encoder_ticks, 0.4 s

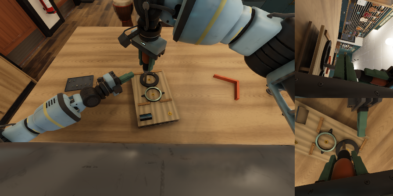R joints 123 11 -81 84 -91 94 -67, 533 11 181, 6 8 -100, 64 76 10, 37. L joints 65 46 -59 109 64 2 -102, 559 87 94, 62 -78 0, 0 0 100, 2. Torso joints 348. Base. Camera 200 2 473, 51 0 -86, 1 -100 0
3451,2176,1124,3006,1016,3119,1285,37,2786,2576,1380,3286,2779,2068,883,2,348,0,0,2048

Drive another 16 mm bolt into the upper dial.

3436,2181,1128,2982,1029,3112,1264,27,2788,2573,1380,3283,2779,2066,883,0,348,0,0,2048
